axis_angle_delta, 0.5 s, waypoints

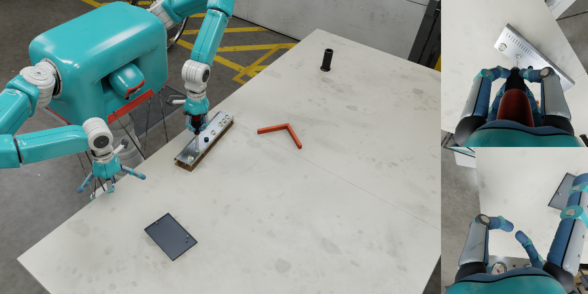R 341 -289 138, 0 0 -100, 80 -59 0, 9, tips 0 -11 111, 96 0 109, 0 11 111, -92 0 112. L 378 60 160, 0 -3 -100, -100 0 0, 22, tips 0 19 121, 17 0 122, 0 -17 121, -18 0 121. Base. Camera 1098 -713 1091, -45 56 -70, 78 63 0

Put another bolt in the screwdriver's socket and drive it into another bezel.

right position: 0.0 -0.1 -0.1; gripper: 0.9; thumb: 0.0 0.0 -0.1; index: 0.0 0.0 0.0; middle: 0.0 0.0 0.0; ring: -0.4 0.0 -0.4
left position: -0.1 0.4 0.0; rotation: 0.99 -0.14 -0.05 0.1; gripper: 0.8; thumb: 0.0 -2.2 -1.3; index: -3.2 0.5 -2.4; middle: -0.2 3.0 -2.0; ring: 3.3 0.5 -2.5
base: -0.1 0.0 0.0
